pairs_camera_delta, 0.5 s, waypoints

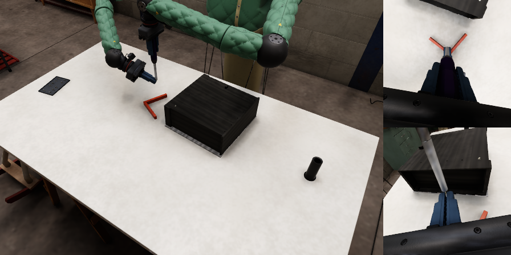R -179 -224 1392, 87 48 9, -31 68 -66, 2. L -166 -335 1273, 0 70 72, -55 60 -59, 27. Base. Camera 1758, 0 -70 -71

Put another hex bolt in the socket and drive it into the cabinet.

R: position x=+0 y=+0 z=+0 rotation rx=-0.5 ry=+0.1 rz=-0.1 grip=+7 | L: position x=+0 y=+0 z=-1 rotation rx=-0.1 ry=+0.1 rz=-0.1 grip=-10 | base forward=+0 left=+0 turn_left=+0.0
